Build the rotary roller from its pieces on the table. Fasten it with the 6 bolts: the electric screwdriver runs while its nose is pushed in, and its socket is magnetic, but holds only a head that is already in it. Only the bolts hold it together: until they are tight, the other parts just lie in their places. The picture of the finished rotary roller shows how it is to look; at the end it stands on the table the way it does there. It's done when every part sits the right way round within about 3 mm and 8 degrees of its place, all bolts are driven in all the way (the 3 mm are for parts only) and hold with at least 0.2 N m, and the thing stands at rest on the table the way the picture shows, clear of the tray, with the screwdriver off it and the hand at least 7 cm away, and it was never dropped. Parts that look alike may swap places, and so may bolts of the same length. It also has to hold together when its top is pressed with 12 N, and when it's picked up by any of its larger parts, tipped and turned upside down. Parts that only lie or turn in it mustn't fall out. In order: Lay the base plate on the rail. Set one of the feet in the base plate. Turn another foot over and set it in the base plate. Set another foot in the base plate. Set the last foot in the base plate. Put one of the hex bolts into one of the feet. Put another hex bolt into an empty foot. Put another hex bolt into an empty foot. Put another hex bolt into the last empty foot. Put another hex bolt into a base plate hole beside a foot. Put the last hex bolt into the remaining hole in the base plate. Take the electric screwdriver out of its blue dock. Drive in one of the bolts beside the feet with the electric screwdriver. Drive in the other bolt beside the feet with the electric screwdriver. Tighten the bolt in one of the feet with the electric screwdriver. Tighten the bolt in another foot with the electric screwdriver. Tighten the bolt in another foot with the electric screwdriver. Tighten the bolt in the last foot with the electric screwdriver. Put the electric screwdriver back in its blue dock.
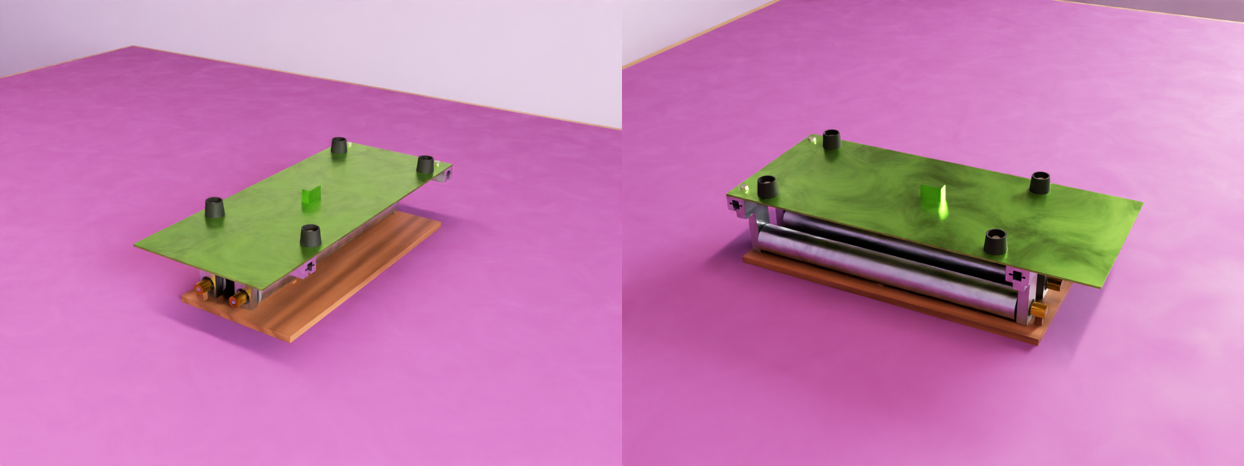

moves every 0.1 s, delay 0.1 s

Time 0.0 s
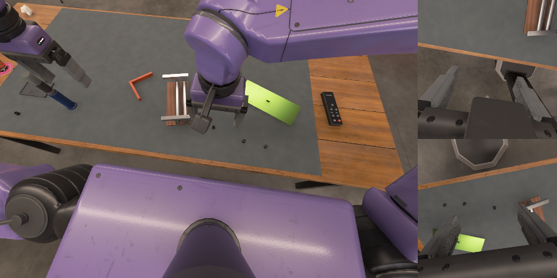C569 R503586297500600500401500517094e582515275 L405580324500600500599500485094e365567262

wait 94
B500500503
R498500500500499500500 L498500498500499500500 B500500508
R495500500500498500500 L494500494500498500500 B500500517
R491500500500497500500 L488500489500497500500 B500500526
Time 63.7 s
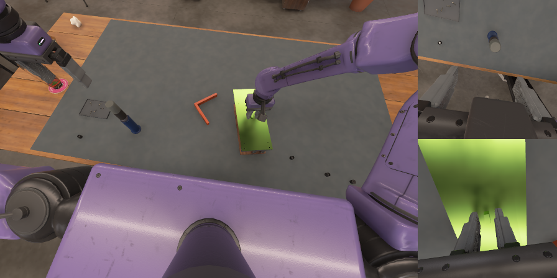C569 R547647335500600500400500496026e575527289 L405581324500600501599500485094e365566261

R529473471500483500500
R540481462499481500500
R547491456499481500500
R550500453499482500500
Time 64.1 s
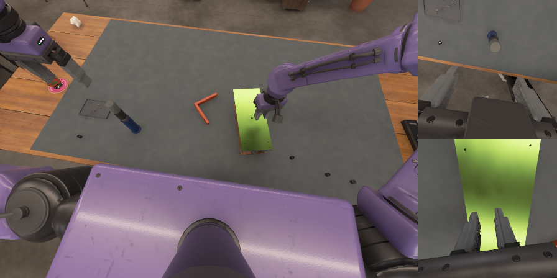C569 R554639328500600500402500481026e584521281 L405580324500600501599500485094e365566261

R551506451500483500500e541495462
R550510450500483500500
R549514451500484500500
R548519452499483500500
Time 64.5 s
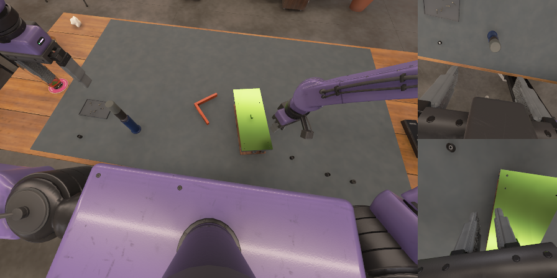C569 R569639314499600500407500463026e597518269 L405580324500600501599500485094e365566261

R546525454499483499500e529509473
R542532459499482499500
R538539464499482499500
R529541473500484499500e517522505
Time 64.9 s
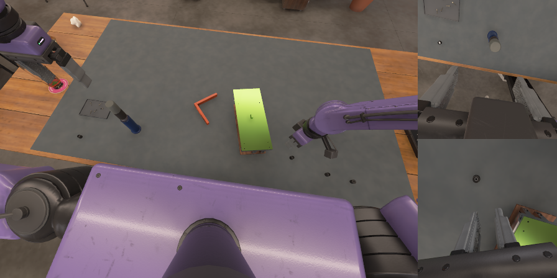C569 R583646300499600500415499447026e607521259 L405580324500600501599500485094e365566262

R520539481500487499500
R511530490500491500500
R505520495
R502511498500498500500
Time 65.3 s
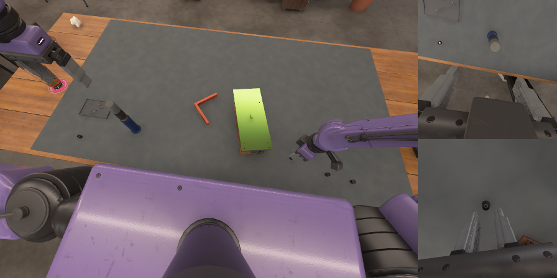C569 R590658292500600500424500434026e611527261 L405580324500600501599500485094e365566262

hold
hold
hold
hold
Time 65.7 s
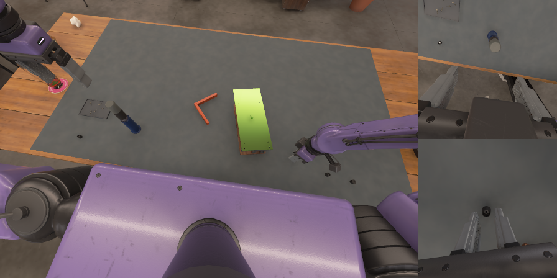C569 R590660292500600500426499433026e612529263 L405580324500600501599500485094e365566262

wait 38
R500502500
R500507501
R501511501
R501514501
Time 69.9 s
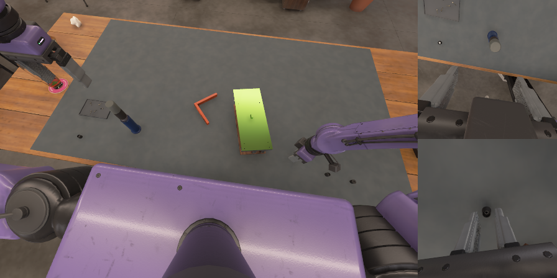C569 R590661292500600500426500433026e612530264 L405580324500600501599500485094e365566262

R501513500
R501510500
R501506500
hold
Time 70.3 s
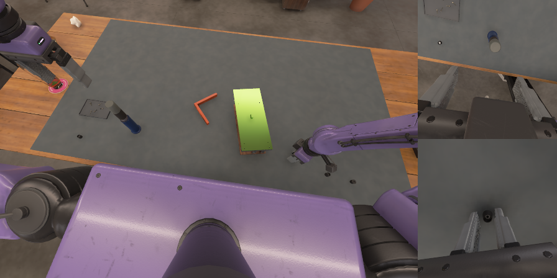C569 R591665292500600500426500433026e612533266 L405580324500600501599500485094e365566261

R500502500
R500501500
hold
R500500500500500500474
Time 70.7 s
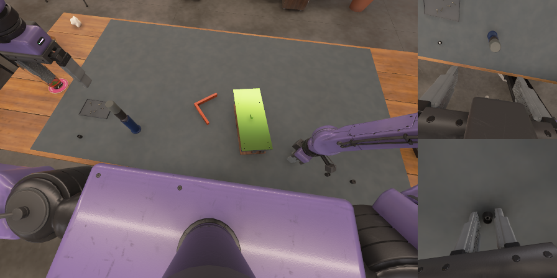C569 R591666292500600500426500433026e612534267 L405580324500600501599500485094e365566262

hold
hold
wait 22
R501500500
R501496500
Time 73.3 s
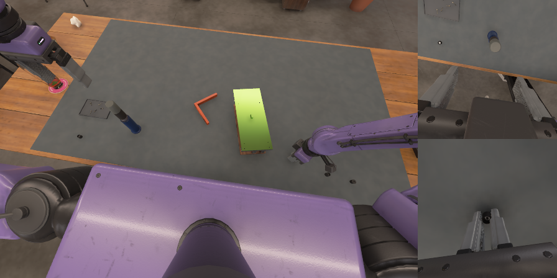C569 R591666292500600500426500433015e612534267 L405580324500600501599500485094e365566262

R500489500
R496477501
R491466502e492474482
R482456506
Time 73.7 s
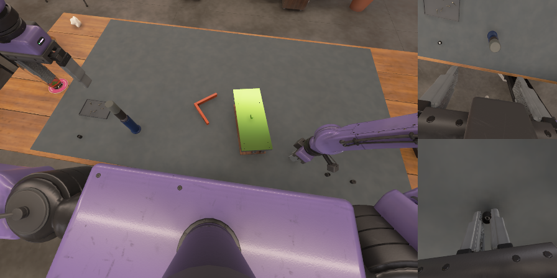C569 R590662292500600500426500433015e611531265 L405580324500600501599500485094e365566261

R471451510
R461451515e482471486
R453455518
R448464521500500500500e477483507
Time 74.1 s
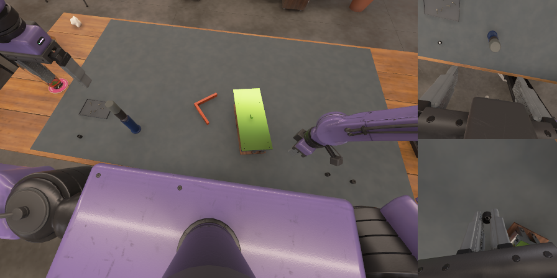C569 R582647296500600500426500433015e607521260 L405580324500600501599500485094e365566262

R445475522
R449491520
R456506517
R468518512e476509535
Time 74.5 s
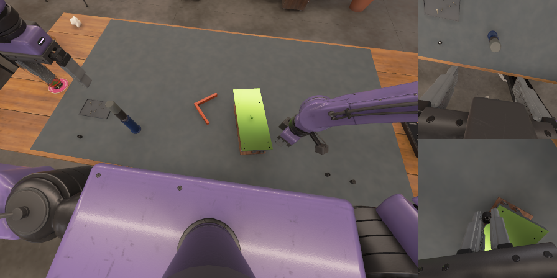C569 R567640302501600500426501433015e599517264 L405580324500600501599500485094e365566262

R480523508
R491520504
R497514502
R499508500
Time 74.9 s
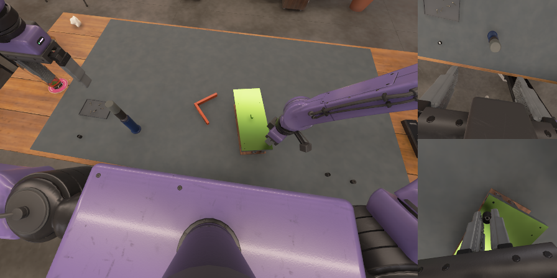C569 R560646305500600500426500433015e592519274 L405580324500600501599500485094e365566261

hold
hold
hold
hold
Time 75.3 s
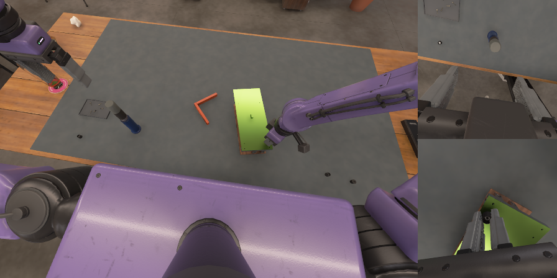C569 R560647305500600500425500433015e591520275 L405580324500600501599500485094e365566262

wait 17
R500501500
R500502500
hold
R501502500
hold
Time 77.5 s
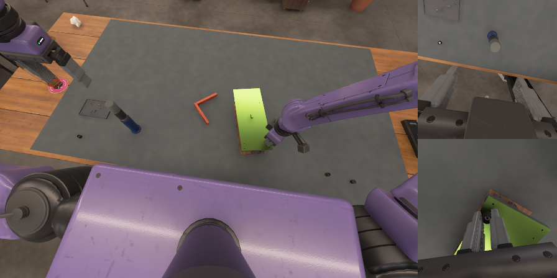C569 R560648305500600500426500433015e591520276 L405580324500600501599500485094e365566262

hold
hold
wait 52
R500500500500500500514
R500500500500500500510
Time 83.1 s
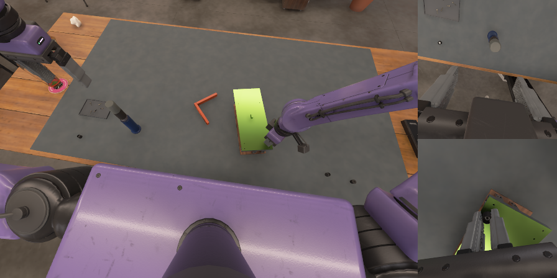C569 R560648305500600500426500433015e591520276 L405580324500600501599500485094e365566262

hold
R500498500
R500493500
R504486499499504500500
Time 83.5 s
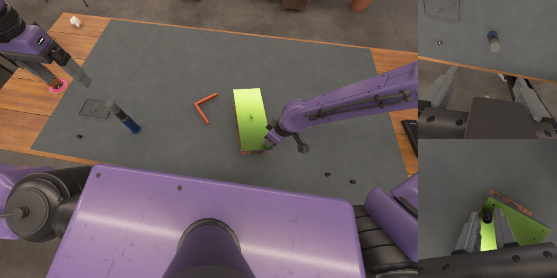C569 R560648305500600500426500433025e591520276 L405580324500600501599500485094e365566262

R509477496497509499500
R520473491494516499500
R532472485490523499505e529492463
R545477478489527500500
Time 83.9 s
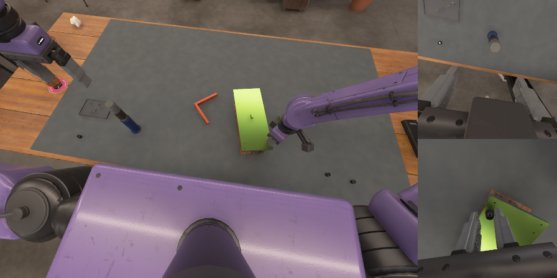C569 R563642304501600498421499439025e594518270 L405580324500600501599500485094e365566261

R555484473488528500500
R562491470489526500497
R565496468489524499500e525503459
R566499469490523499500
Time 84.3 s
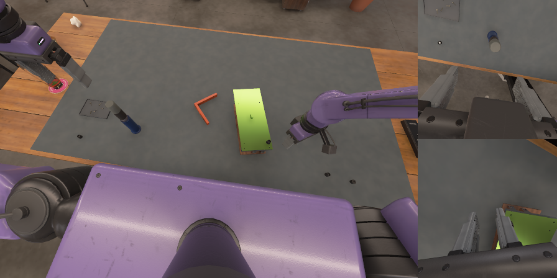C569 R578637297498599487407494463027e603517257 L405580324500600501599500485094e365566261

R566502469491521499500
R567505471491521499500
R567507471491520499500e505501490
R568509471491520499500e498498504
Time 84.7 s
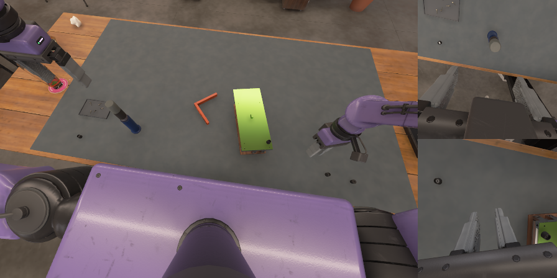C569 R598636288494598479401491487027e609518246 L405580324500600501599500485094e365566262

R569510470491519499500e495498513
R569511469492520498500e497503518
R568512469492520498500
R566515469491522498500
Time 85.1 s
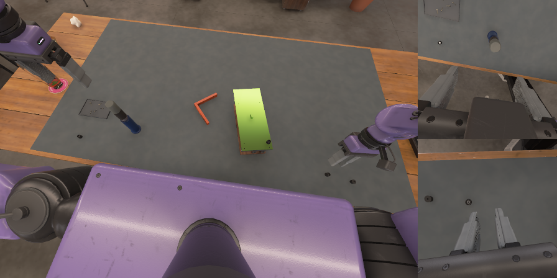C569 R618640278489595471401491508027e610518248 L405580324500600501599500485094e365566261

R564518470490523499500
R559524472489526499500
R553531476489528499500
R541535480489526498500
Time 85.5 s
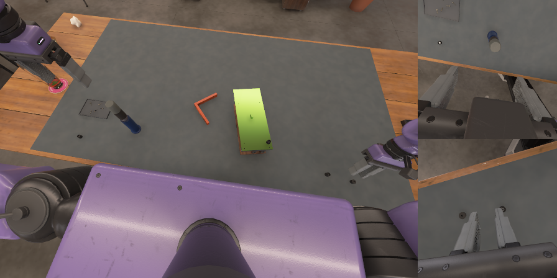C569 R638645269482592466406494533027e615526251 L405580324500600501599500485094e365566262

R529536486491522498500
R516530491494515498500
R507522496
R502513498
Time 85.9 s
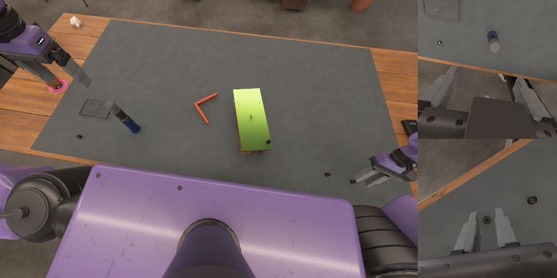C569 R648655263473588462417499556027e621539254 L405580324500600501599500485094e365566261

hold
hold
R500501501500500500500
hold
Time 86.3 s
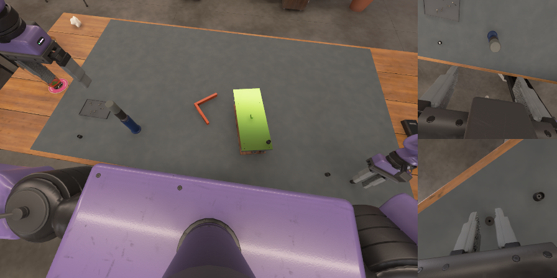C569 R649659263473588462419500558027e623542255 L405580324500600501599500485094e365566262

hold
R500500500
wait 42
R500504500
R500509500
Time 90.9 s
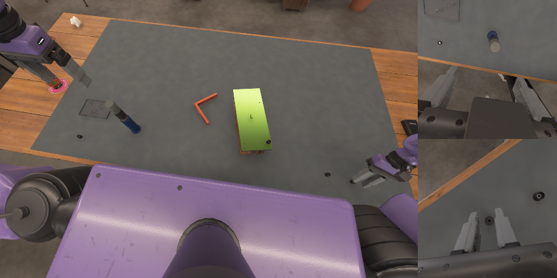C569 R649659263473588462419500558027e623542255 L405580324500600501599500485094e365566262

R500513500
R500514500
R500512500
R500509499
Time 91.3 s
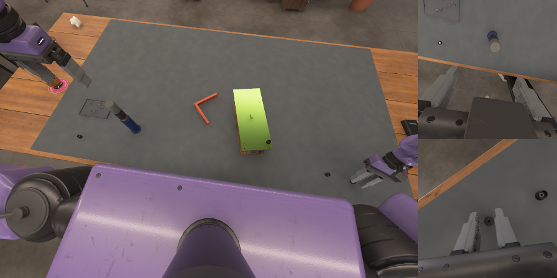C569 R649662263473588462419500558027e623545255 L405580324500600501599500485094e365566262

R500506500
hold
hold
hold
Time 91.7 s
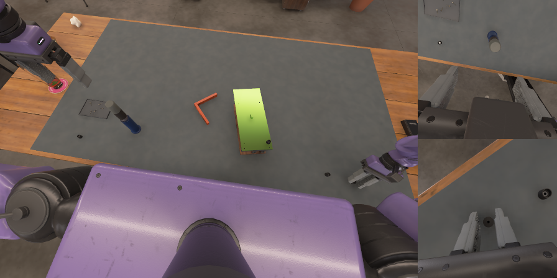C569 R649664263473588462419500558027e624547256 L405580324500600501599500485094e365566262

R500500500500500500473
hold
hold
hold
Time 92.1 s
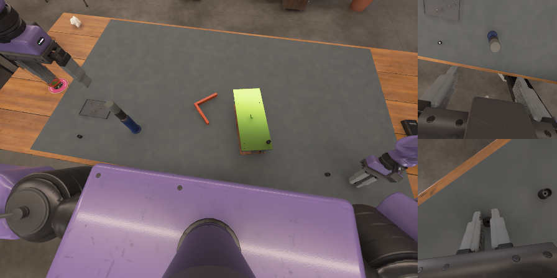C569 R649664263473588462419500558016e624547256 L405580324500600501599500485094e365566262

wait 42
R500498500 L500498500
R499494499 L501495500500501498500
R496487501502500502500 L504491501501504495460
R490477504504500507500 L510487502503508489460
R479469509508500513500 L519488504504514481460
